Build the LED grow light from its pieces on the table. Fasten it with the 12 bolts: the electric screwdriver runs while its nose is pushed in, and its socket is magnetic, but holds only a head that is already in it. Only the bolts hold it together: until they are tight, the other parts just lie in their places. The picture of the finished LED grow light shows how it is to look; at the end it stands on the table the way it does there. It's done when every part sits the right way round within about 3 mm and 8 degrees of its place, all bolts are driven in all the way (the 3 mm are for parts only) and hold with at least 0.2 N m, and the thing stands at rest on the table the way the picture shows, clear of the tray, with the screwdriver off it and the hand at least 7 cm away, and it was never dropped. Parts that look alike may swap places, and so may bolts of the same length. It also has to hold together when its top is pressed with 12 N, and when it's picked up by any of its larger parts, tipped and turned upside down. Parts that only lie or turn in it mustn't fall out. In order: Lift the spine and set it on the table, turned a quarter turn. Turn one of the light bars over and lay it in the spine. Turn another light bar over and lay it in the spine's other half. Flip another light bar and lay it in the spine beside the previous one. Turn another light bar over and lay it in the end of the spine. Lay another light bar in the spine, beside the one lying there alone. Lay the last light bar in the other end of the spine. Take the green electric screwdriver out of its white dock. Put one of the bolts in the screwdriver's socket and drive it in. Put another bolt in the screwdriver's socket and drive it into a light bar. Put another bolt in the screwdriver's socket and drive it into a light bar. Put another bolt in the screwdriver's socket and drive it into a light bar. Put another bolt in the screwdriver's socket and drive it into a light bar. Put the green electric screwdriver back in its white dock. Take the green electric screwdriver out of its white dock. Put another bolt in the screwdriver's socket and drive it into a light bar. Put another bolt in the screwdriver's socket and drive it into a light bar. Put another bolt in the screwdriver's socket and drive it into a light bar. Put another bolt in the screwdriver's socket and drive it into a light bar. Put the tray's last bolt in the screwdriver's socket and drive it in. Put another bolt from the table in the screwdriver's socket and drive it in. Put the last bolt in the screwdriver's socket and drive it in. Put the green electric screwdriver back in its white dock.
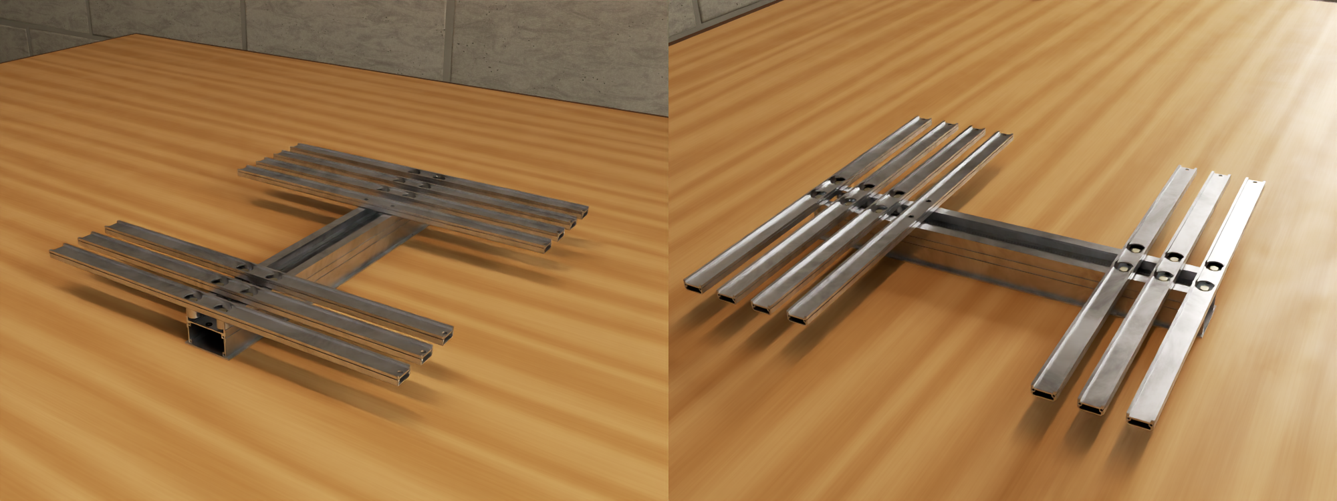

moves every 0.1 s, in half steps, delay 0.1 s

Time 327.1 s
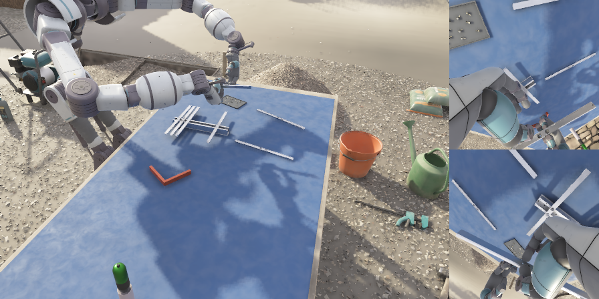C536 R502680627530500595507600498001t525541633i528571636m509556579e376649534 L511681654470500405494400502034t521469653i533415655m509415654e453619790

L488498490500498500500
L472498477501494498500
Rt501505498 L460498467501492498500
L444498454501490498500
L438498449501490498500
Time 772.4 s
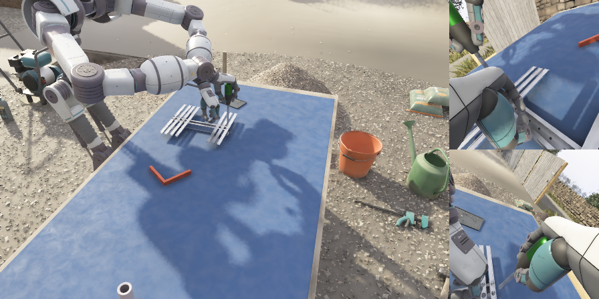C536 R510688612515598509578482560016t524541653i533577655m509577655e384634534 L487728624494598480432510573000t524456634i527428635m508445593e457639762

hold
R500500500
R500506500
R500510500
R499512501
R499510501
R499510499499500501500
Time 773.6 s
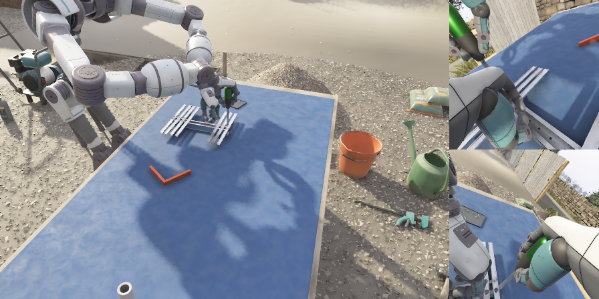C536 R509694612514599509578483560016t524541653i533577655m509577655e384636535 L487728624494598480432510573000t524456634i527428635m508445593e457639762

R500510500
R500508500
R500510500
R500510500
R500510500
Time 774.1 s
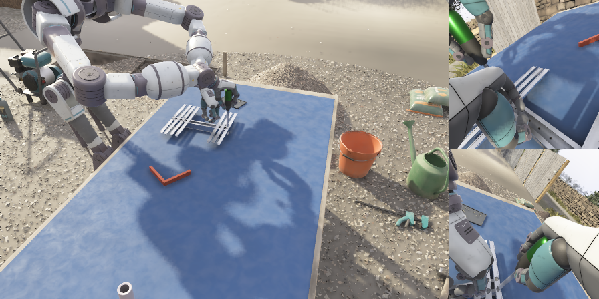C536 R510697612514599509578483560016t524541653i533577655m509577655e384638535 L487728624494598480432510573000t524456634i527428635m508445593e457639762

R500506500
hold
R499500501
R499500501
hold
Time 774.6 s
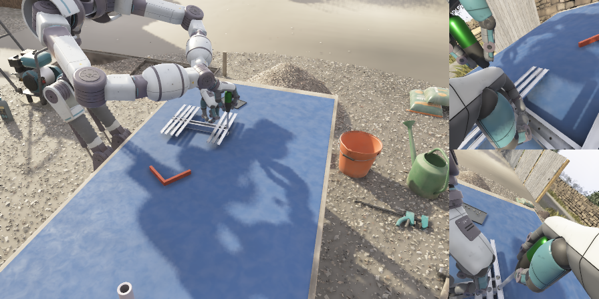C536 R510698612514599509578483560016t524541653i533577655m509577655e384638536 L487728624494598480432510573000t524456634i527428635m508445593e457639762

R499500499
R499500499
R499502499
hold
R500500500
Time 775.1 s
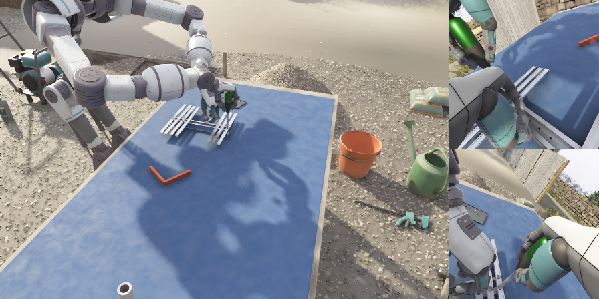C536 R509699612514599509578483560016t524541653i533577655m509577655e384639536 L487728624494598480432510573000t524456634i527428635m508445593e457639762

R500500500
hold
R500500500
hold
R500500500
hold
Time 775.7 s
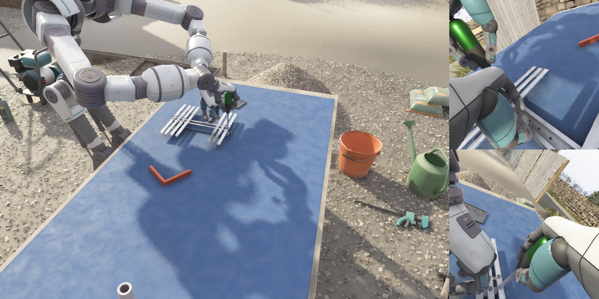C536 R510700612514599509578483560016t524541653i533577655m509577655e384639536 L487728624494598480432510573000t524456634i527428635m508445593e457639762

R500502500
hold
R500498500
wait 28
Rm500491497
hold
Rt502522492
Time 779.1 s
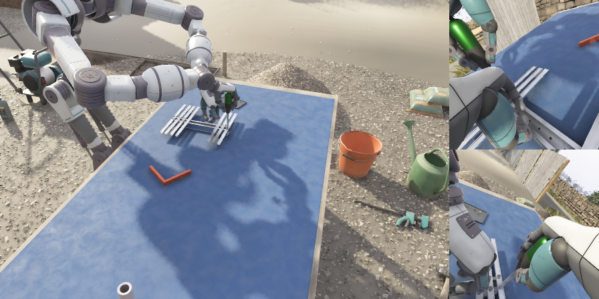C536 R510700612514599509578483560016t524541653i533577655m509577655e384639536 L487728624494598480432510573000t524456634i527428635m508445593e457639762

hold
hold
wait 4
R497502500
R497504500
R499506499t501521493
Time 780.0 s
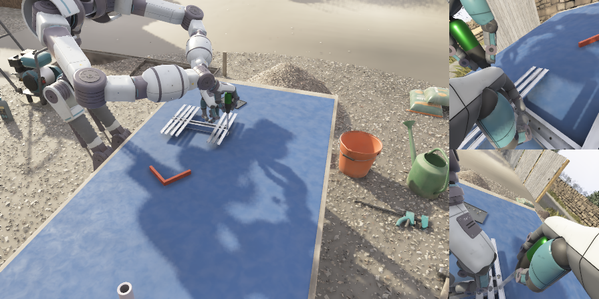C536 R509700612514599509578483560016t524541653i533577655m509577655e384639536 L487728624494598480432510573000t524456634i527428635m508445593e457639762

R500510500
R500512500
R500514500
hold
R500512500
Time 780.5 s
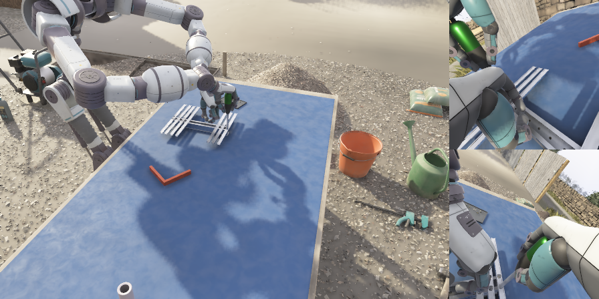C536 R509701612515599509578483560016t524541653i533577655m509577655e384640536 L487728625494598480432510573000t524456634i527428635m508445593e457639762

hold
hold
hold
R499512499
hold
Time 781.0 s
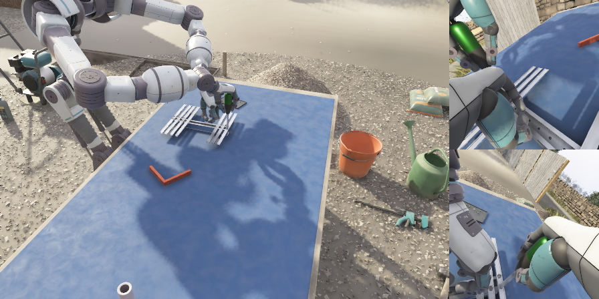C536 R510701612515599509578483560016t524541653i533577655m509577655e384640536 L487728625494598480432510573000t524456634i527428635m508445593e457639762

hold
hold
hold
hold
hold
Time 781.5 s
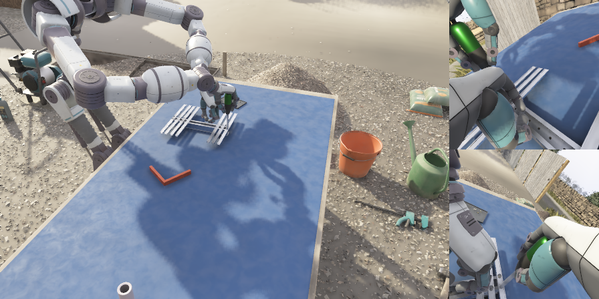C536 R509701612515599509578483560016t524541653i533577655m509577655e384640536 L487728625494598480432510573000t524456634i527428635m508445593e457639762

hold
R499512499
hold
hold
hold
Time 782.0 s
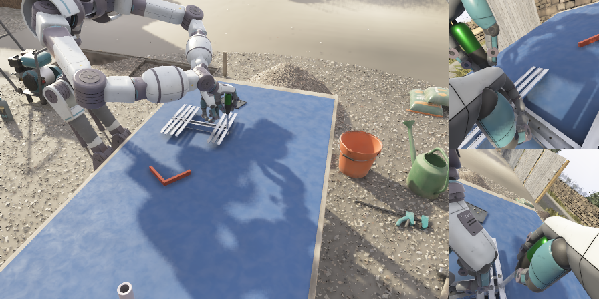C536 R509701612515598509578483560016t524541653i533577655m509577655e383640536 L487728625494598480432510573000t524456634i527428635m508445593e457639762

R500512500
hold
hold
hold
R499512499
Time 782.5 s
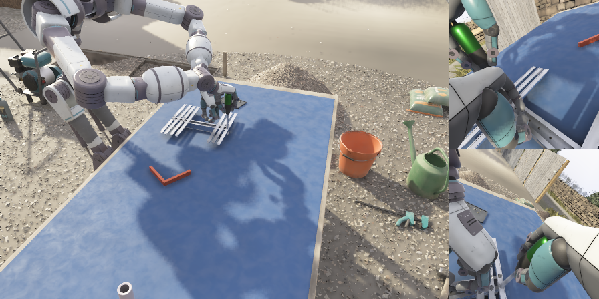C536 R509701612515599509578483560016t524541653i533577655m509577655e384640536 L487728625494598480432510573000t524456634i527428635m508445593e457639762

Ri499488496
hold
Ri498488496
Rt510521493i498492497m499485494
Rt513522493i498497499m498482493
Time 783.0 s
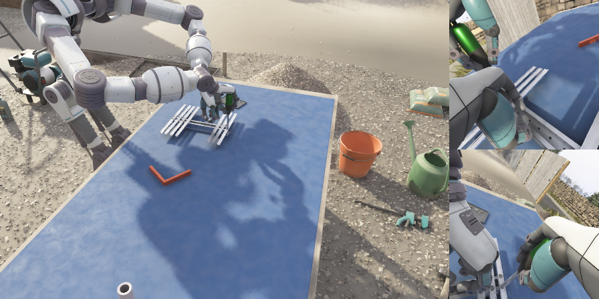C536 R509702612515598509577483561016t515540652i534571653m510582656e383641536 L486728625494598480432510573000t524456634i527428635m508445593e457639762

Rt514521493
Rt508522492i498493498
Rt505523492i498491497
Rt504524491i498489496m500484493
R497512500
Rt504525491
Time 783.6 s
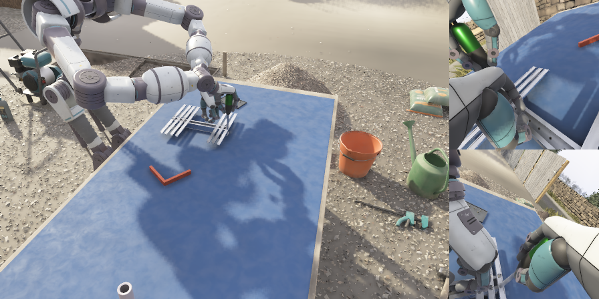C536 R510702612515598509578483560016t525541652i534575653m508580656e383640536 L487728625494598480432510573000t524456634i527428635m508445593e457639762

Rm500483493
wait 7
Rt503525491
hold
Ri497490497
Rm500483492
hold
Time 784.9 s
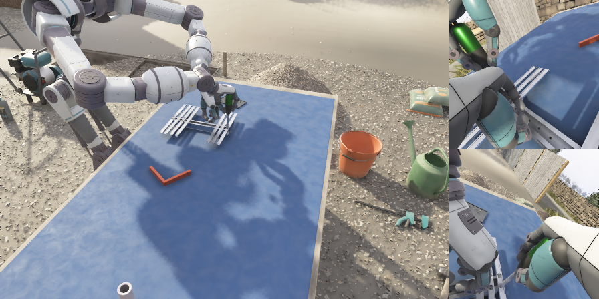C536 R510702612515598509578483560016t524541652i533575654m508580656e383641536 L487728625494598480432510573000t524456634i527428635m508445593e457639762

hold
hold
hold
hold
hold
Rm500482492
hold
hold
hold
Ri498490497
hold
hold
hold
Rt503524491
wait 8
Rm500482491
hold
hold
Rt502525491
Rm499481491
hold
Rm500481491
hold
hold
hold
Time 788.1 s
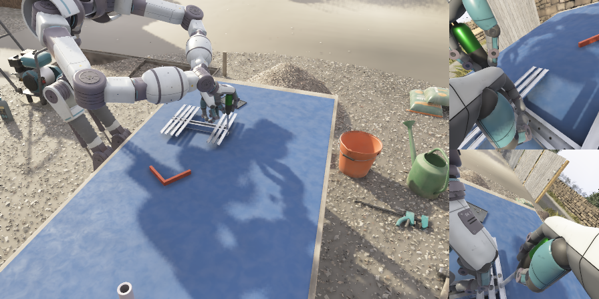C536 R510702612515598509578483560016t524541652i534575654m508580655e383641536 L487728625494598480432510573000t524456634i527428635m508445593e457639762

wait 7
Ri498491497
hold
hold
hold
hold
hold
hold
Rm499480490
hold
R500510500 L500502497
R500508500 L498504490
L497506483
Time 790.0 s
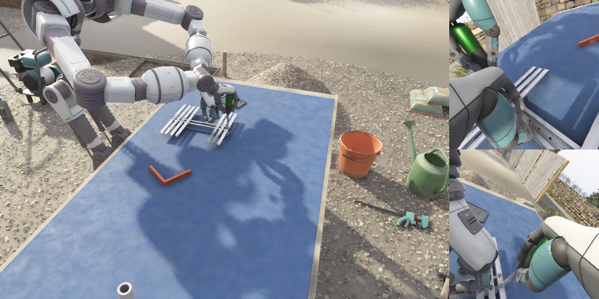C536 R510702612515598509578483560016t524541652i534575654m507579655e383640536 L486728624494598480432510573000t524456634i527428635m508445593e458639762

R499506499t502526490 L494508477
R499506499 L494510477
R497504500m500480490 L494512477500498500500
Ri498490497 L497512483
R500504500 L497512492
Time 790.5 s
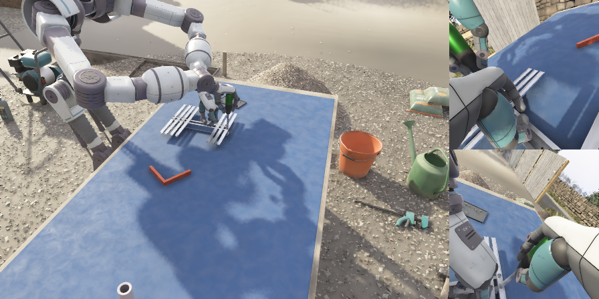C536 R510701612515598509578483560016t524541652i534575654m507580655e383640536 L485731618494598480432510572000t524456634i527428635m508445593e458642757

R500504500 L499510499
R499502499t502526491 L500510500
R497502500 L500508500
R500500500t502525491i498491497 L500506500
R500500500 L500508500
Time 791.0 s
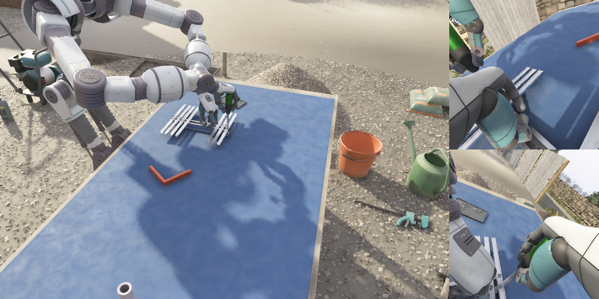C536 R510701612515599509578483560016t524541653i534575654m507580655e383640536 L485732618494598480432510572000t524455633i527428635m508445593e457644756

Rt502524491 L501510501
Ri498492498
R500498500 Lt500501501
Rt501523492
R500496500m501481491 Lt500502502
R500494500m501482491
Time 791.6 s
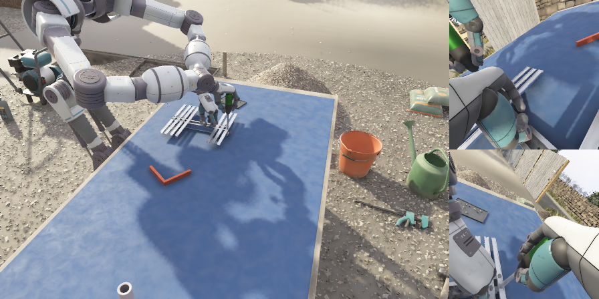C536 R509701612515599509578483560016t524540653i533575654m508580655e383640536 L485732618494598480432510572000t524455632i527428635m508445593e457644756

R500490500t501523492
R501486499t501522493i499493498m499483492 L500506500t500502502
R501482499 L500502500t500503502
R500480500 L500498500t500503502
R501472501t501521493i498494498m500482491 L500494500
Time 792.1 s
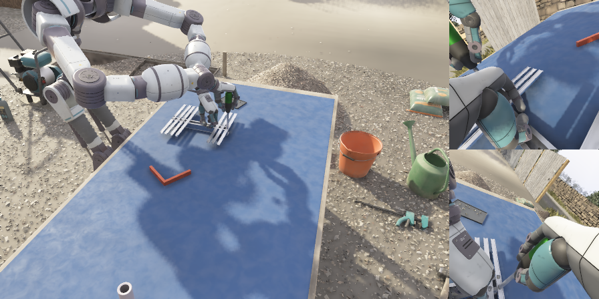C536 R509697612514599509578483560016t524540653i534575654m508579655e383639535 L485732618494598480432510572000t524456634i527428635m508445593e457644757

R501462501 L499490501e504488501
R500454500t500520493 L500488503t499500500
R497444500m500483492e501470493 L502484507t500499499
R499436499t500521493 L503478511t500498499
R499430501m500482491 L507468518501500501500
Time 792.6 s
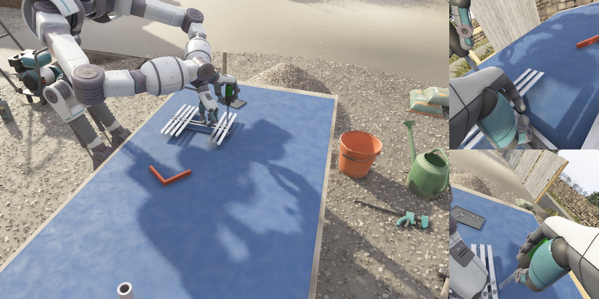C536 R510684612515599509578483560017t524540653i533575654m508579655e384633534 L486727620494598480432511572000t524456633i527428635m508445593e458640758

R496434502500498500500t500522492 L511468529506500503500
R490430504500494500500 L521472542510498504500t500501500i500498500
R480430512500490500500e500468492 L532480553514498508500
R469432523500484500500 L540494566520496511500
R460436533500476500500t500523492 L548502574526496514500e514436500
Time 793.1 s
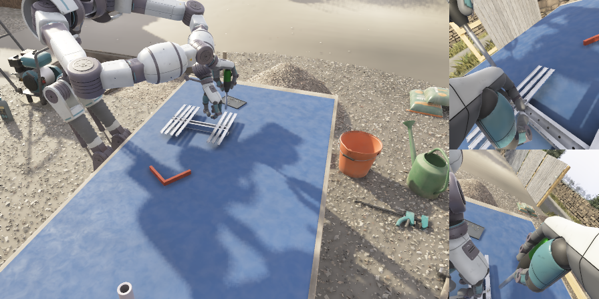C536 R506669614514599509574483565017t524540653i533575654m509579655e384626532 L491723631490599489430500572001t524457633i527426635m508445593e460629763

R455444538501474501500m499481491 L553512581530496515500
R460454536500476503500 L558512584533496515500
R467466529499480501500 L556514587531494514500
R478478520500486500500 L556512587529494514500e506474494
R486488512501492501500e500492497 L554514588523492508500
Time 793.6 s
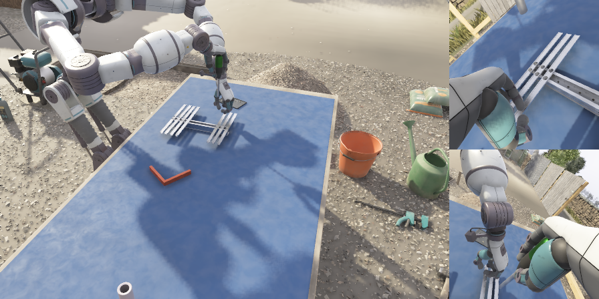C536 R497658622512599511560483578017t525540653i533575654m508579655e384624531 L504726653477597513429474565001t524457633i527426635m508445593e462619762

R493494504501496501500 L554512588516490501500
L551514591506488494500e487496543
L554512594498486487500
L553512595491486480500
L547516595488484478500e466512581
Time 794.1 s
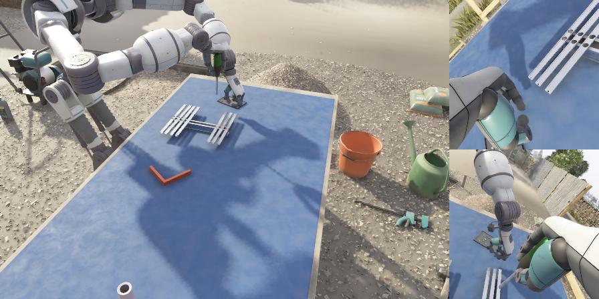C536 R496658623512599512559483579017t525540653i533575654m508579655e383623531 L519730679483598513420479555001t524457633i527426635m508445593e458619774

L546516594485484478500
Rt499523492 L547512590484484476500
L543510583485486478500e460520567
R500498500 L534512571488488480500
L527508553491492486500
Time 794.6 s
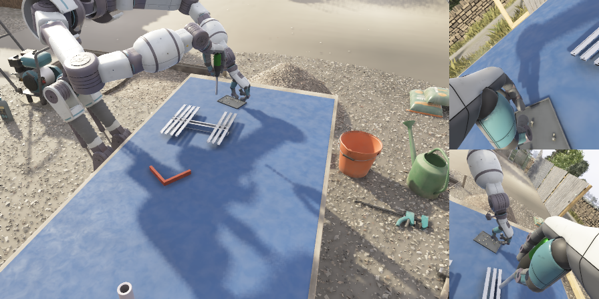C536 R496658623512599512559483579017t524540653i533575654m508579655e384623531 L530732697499600501412498547001t524457633i527426635m508445593e448623792

L516508535494494492500
L510502518497496494500
hold
Rm500481490
hold
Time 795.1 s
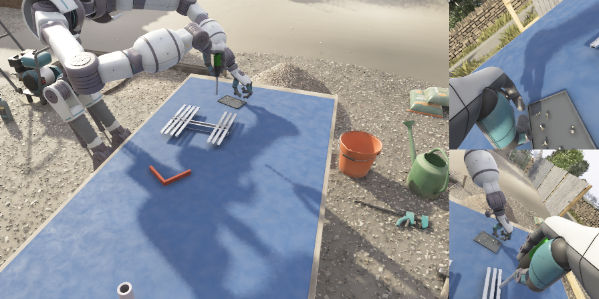C536 R496658623512599512559483579017t524540653i533575654m508579655e384623531 L533733702503600499410504544001t524457633i527426635m508445593e446625795

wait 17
Rt498524491
hold
hold
hold
Rm500480490
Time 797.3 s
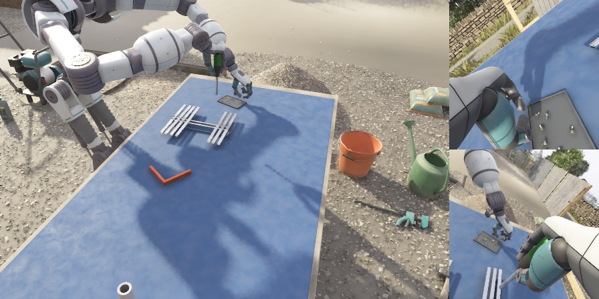C536 R496658623512599512559483579017t524540653i533575654m508579655e384623531 L533733702503600499410503544001t524457633i527426635m508445593e446625795

hold
Rm499481490
Rm499481491
Rm499480490
Rt499525491m499480490
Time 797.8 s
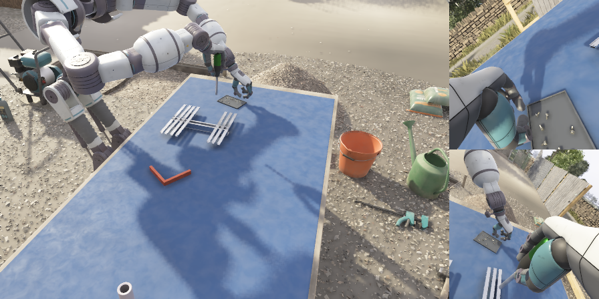C536 R496658623512599512559483579017t524540653i533574654m510580655e384623531 L533733702503600499410503544001t524457633i527426635m508445593e446625795

Rm498481490
hold
Rm499480490
hold
Rt499526491m500480490
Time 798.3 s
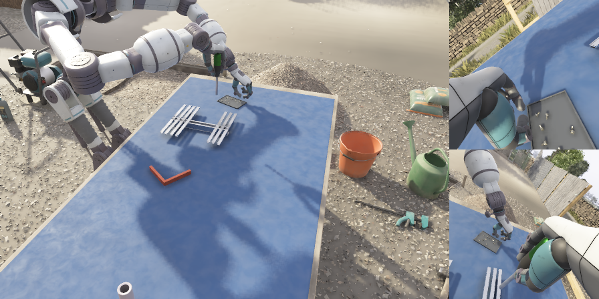C536 R496658623512599512559483579017t524540653i533575654m508579655e384623531 L533733702503600499410503544001t524457633i527426635m508445593e446625795

hold
hold
hold
Rt499525491
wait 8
Ri499495499
hold
hold
Rm499481490
Rt499524491
Rm499481491
Rm499480490
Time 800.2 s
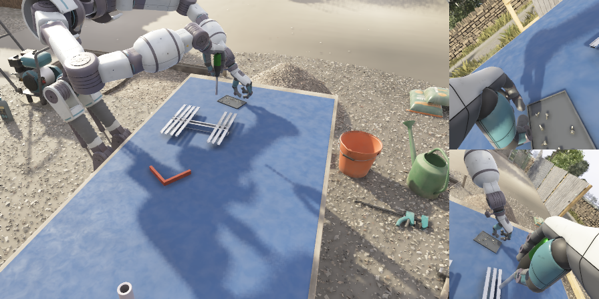C536 R496658623512599512559483579017t524540653i533575654m509580655e384623531 L533733702503600499410503544001t524457633i527426635m508445593e446625795

hold
hold
Rt500524492m498481491
hold
Rm498480490
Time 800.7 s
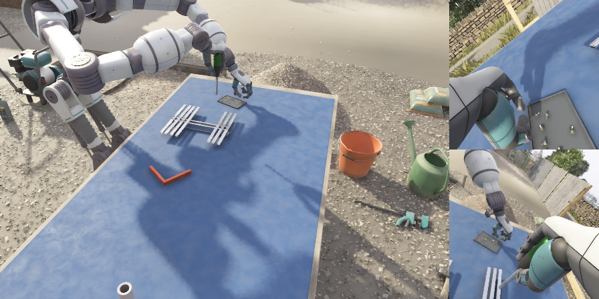C536 R496658623512599512559483579017t524540653i533575654m509580655e384623531 L533733702503600499410503544001t524457633i527426635m508445593e446625795

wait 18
L500500500
hold
hold
hold
hold
hold
hold
hold
hold
Rt499524491
hold
hold
hold
hold
hold
hold
hold
hold
hold
hold
L497502497
L497504494
L497506492500498500500
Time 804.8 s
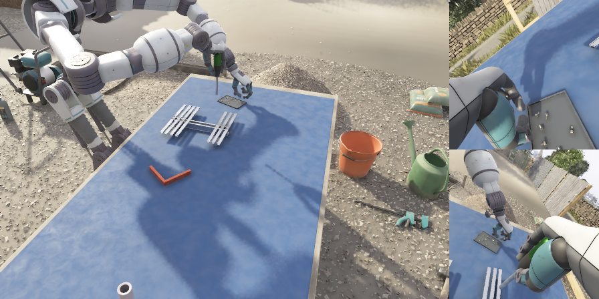C536 R496658623512599512559483579017t524540653i533575654m508579655e384623531 L532734702503600499410503544001t524457633i527426635m508445593e446625795

L497506492
L496506490500498500500
L496504490
L496504490500498500500
L494504492
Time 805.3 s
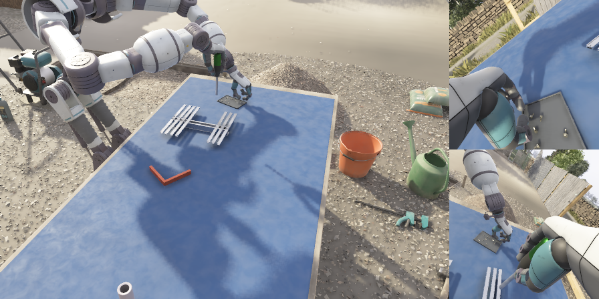C536 R496658623512599512559483579017t524540653i533575654m508579655e384623531 L531735699503600499410503543001t524457633i527426635m508445593e446627794

L494506492500498500500
L496506490500498500500
L496508490500498500500
L496508493
L496510496
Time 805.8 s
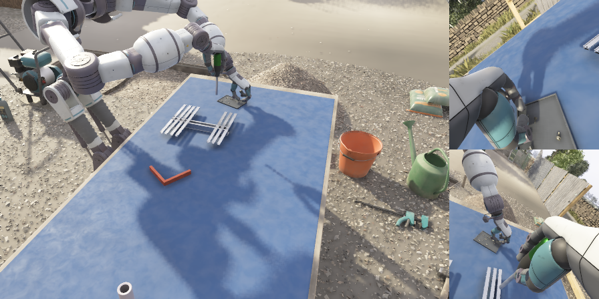C536 R496658623512599512559483579017t524540653i533575654m508579655e384623531 L530737697503600499409503541001t524457633i527426635m508445593e447629793

L499508499
L501506499e503498494
L501504501
L500502500
hold
